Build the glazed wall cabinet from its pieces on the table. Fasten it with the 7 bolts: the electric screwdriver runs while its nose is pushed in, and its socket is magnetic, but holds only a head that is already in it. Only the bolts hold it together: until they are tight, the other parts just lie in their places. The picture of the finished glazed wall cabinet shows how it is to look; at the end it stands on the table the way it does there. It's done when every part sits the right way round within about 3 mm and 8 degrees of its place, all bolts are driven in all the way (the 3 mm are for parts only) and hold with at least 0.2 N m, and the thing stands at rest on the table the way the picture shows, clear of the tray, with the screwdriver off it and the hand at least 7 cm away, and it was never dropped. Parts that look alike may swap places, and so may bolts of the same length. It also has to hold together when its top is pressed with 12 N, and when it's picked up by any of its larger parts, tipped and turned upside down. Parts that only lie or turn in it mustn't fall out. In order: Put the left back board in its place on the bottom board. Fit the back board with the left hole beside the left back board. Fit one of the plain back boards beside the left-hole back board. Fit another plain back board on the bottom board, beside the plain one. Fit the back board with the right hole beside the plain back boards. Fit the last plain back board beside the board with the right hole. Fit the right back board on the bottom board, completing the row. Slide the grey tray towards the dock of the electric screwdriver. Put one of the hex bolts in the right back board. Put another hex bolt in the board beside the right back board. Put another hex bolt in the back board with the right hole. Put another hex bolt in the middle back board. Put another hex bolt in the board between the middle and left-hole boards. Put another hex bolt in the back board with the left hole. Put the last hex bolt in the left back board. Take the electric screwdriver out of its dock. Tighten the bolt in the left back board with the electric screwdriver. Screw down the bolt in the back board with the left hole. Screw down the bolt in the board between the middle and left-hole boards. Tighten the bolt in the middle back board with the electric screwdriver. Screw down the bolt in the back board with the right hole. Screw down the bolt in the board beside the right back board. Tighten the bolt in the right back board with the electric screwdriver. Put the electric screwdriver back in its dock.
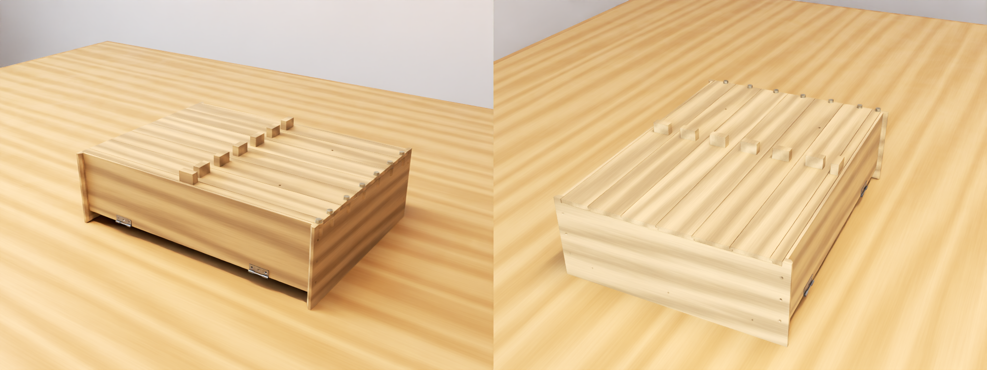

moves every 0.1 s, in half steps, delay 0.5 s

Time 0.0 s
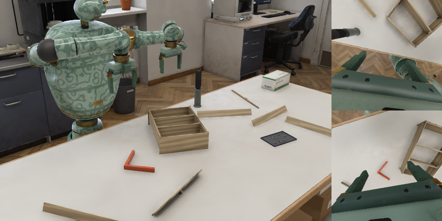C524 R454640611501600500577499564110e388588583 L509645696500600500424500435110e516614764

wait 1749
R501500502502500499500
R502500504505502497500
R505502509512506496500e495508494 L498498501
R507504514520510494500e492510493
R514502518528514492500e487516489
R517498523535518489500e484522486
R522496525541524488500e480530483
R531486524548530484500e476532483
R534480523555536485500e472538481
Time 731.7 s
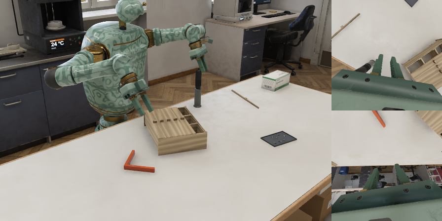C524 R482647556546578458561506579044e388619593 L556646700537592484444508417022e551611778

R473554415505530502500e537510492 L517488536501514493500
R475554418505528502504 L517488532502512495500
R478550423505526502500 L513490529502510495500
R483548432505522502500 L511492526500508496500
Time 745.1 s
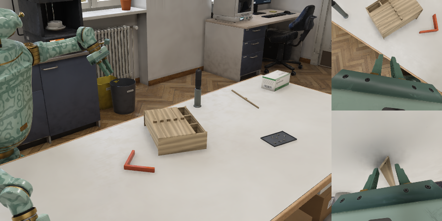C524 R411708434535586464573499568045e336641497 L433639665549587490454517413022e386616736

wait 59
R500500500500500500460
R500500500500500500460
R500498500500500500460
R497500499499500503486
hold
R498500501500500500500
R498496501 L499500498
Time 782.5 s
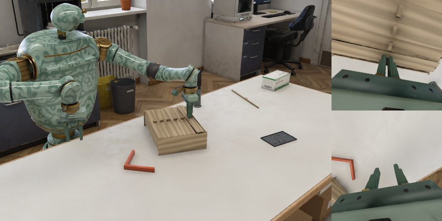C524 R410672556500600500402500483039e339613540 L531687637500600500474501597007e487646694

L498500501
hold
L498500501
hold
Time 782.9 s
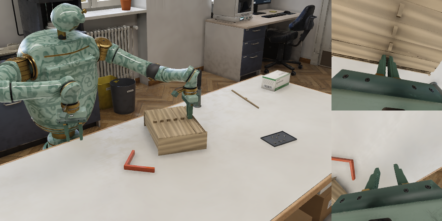C524 R410672556500600500402500483039e339613540 L530688637500600500474500597007e487646694

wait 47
L500498500500500500515
hold
hold
hold
hold
hold
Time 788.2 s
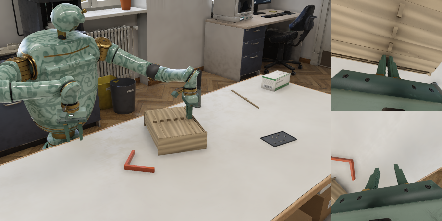C524 R410672556500600500402500483039e339613540 L530688637500600500474500596007e487646694

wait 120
L499488503
L499474503
L500458500500494500500
L495446496500484500504
L491454491500468500500
L489476488500452500500
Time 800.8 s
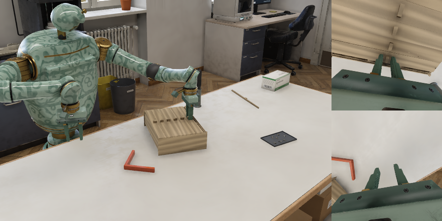C524 R410672556500600500402500483039e339613540 L530688637500600500474500597022e487646694

L488494486500442500500
L488502486500440500500
L486502487500440500500
L486500487498440501500
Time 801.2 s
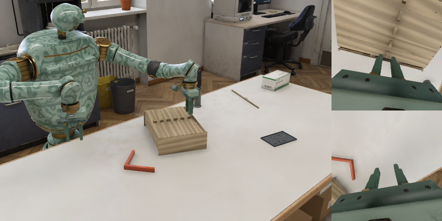C524 R410672556500600500402500483039e339613540 L530678636501600500466501594026e488642694

L488500486498440501504
L487500484500440500500
L487500484501438502500
L486500487498440501500
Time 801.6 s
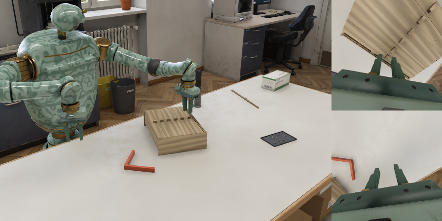C524 R410672556500600500402500483039e339613540 L528677633501600500430501572026e489640693

L487500489500442500500
L488500490500446500500
L490500489500458500500
L494500492498468501500
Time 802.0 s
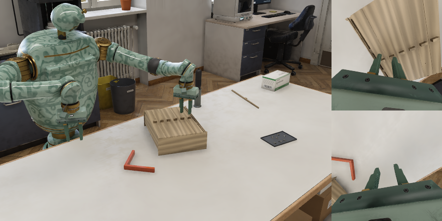C524 R410672556500600500402500483039e339613540 L525678630500600500404500529030e489638691

L495498496498482501500
L498498501500492500500
hold
hold
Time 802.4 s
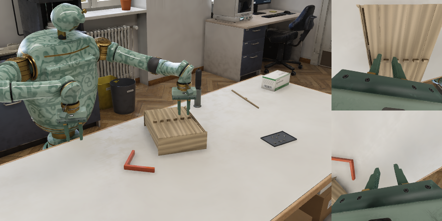C524 R410672556500600500402500483039e339613540 L523678628501600500400501493030e489637691

hold
hold
hold
hold
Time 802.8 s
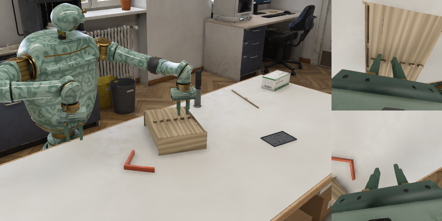C524 R410672556500600500402500483039e339613540 L522678627500600500402500481030e489636690

hold
B500501500
B502508502
B505520504
B507532506
B510543508
B512552510
B513558511
B514562511
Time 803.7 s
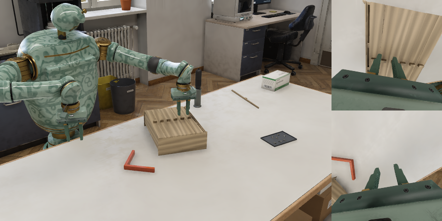C524 R411672556500600501402500482039e340613541 L523678628501600500402501481030e490636691

B514563511
B514562512
B513558511
B511551510
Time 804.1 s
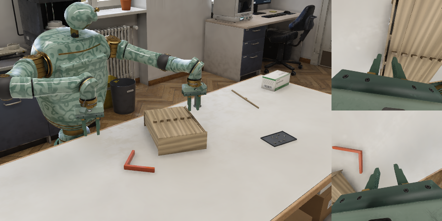C524 R428672569500600501402500480039e358613551 L538678642500600500402500479030e504636705

B509542508
B507531506
B504518503
B502508502
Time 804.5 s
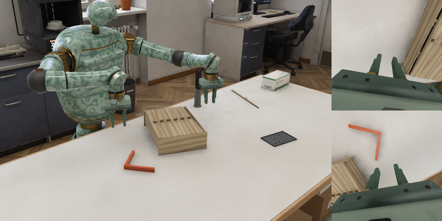C524 R453672588500600500403500477039e384613568 L561678665500600500403500476030e525636727

B503510502
B507520504
B511532506
B513542508
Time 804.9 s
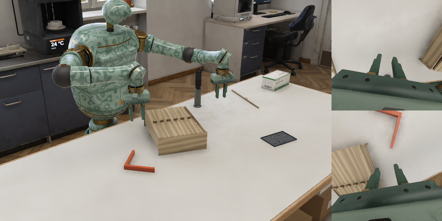C524 R472672603499600500403499474039e402613581 L577678683500600500404500473030e539636744

B516550509
B518557511
B519561512
B519562512
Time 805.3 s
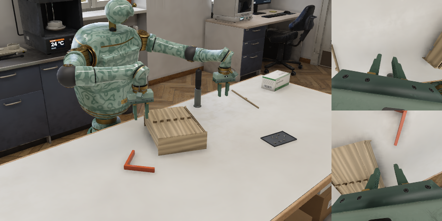C524 R475672605500600501403500474039e407613584 L580678686501600500404501473030e543636747

B519560511
B517555510
B515549509
B512540508
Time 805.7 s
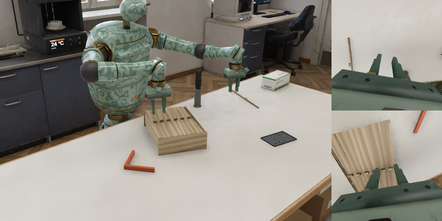C524 R500672623500600501404500471039e435613601 L602678708500600500405500469030e564636770

B509529506
B506516503
hold
hold
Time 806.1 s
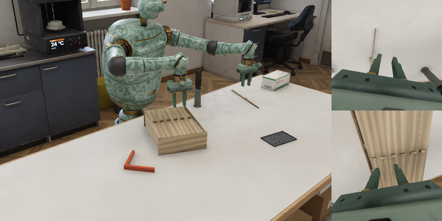C524 R523672643499600500405500468039e458613617 L623678730500600500406500466030e582636790

hold
hold
hold
hold
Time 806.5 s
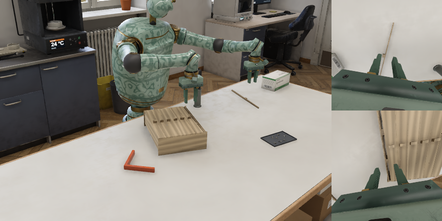C524 R533672651499600500406499466039e466613623 L632678740500600500406500465030e588636797

hold
hold
hold
hold
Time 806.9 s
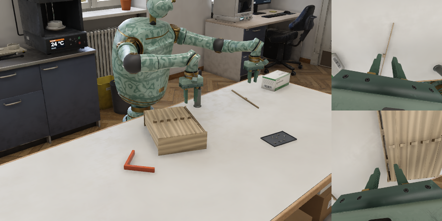C524 R533672651500600500406500466039e466613623 L632678739500600500406500465030e588636796

hold
hold
hold
hold
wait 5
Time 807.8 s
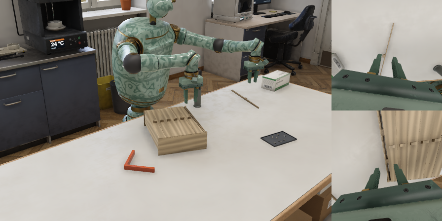C524 R533672650500600500406500466039e466613623 L631678739500600500406500465030e588636796

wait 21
L499512498
L500528496
L499552494
L498572492
L498582492
L499584494
L500576496
L499566498
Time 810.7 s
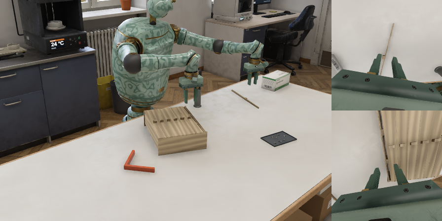C524 R533672650500600500406500466039e466613623 L632682738500600500406500465030e588638796

L497550499
L498534501
L498518501
L500506500
